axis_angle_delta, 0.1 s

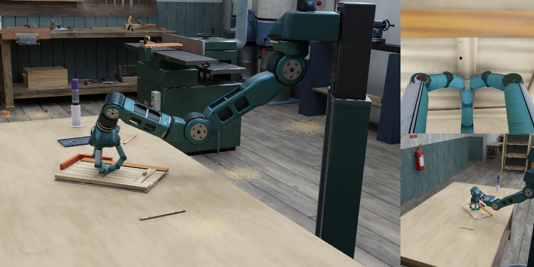R 630 127 16, -5 -3 -100, -79 61 2, 7, tips 0 -12 135, 11 6 135, -9 5 135. Base. Camera 102 1718 593, 14 -96 -26, -99 -15 3

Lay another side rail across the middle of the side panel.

position: -0.1 0.0 -0.1; rotation: 0.14 0.99 0.04 0.1; gripper: 0.8; thumb: 0.0 -0.1 0.0; index: 0.1 0.1 0.0; middle: -0.1 0.0 0.0
